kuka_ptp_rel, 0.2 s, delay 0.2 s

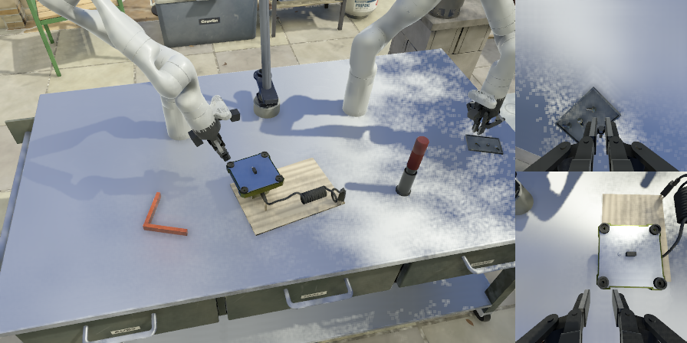R joints -49 38 -78 123 25 46 62, 349 -210 165, -8 33 -94, 97 23 0, 31. L joints -40 33 19 113 -19 32 137, 314 672 74, 3 6 -100, -91 -42 -5, 11. Camera 1248 -285 1064, -66 13 -74, 19 98 0

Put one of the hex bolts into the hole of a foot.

R: PTP_REL {A1 -8.69, A2 0.42, A3 -3.55, A4 -2.25, A5 -1.08, A6 5.24, A7 4.18}
L: PTP_REL {A1 0.77, A2 -4.33, A3 -1.62, A4 2.09, A5 -0.35, A6 3.80, A7 0.64}
L: GRIP(5.8)
